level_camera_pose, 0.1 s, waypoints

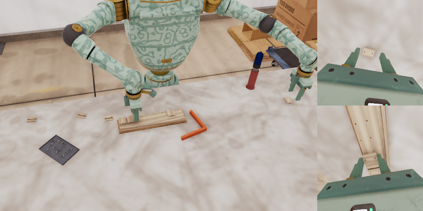R -105 907 894, 0 100 0, 22 0 -98, 40. L 685 901 1038, 0 100 0, 16 0 -99, 58. Base. Camera 1711, 0 69 73, 100 0 0
R474727473500600500522500402040 L671725510500600500516500401058 B500500500

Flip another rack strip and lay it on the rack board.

R476727474501600500521500402030 L668727509
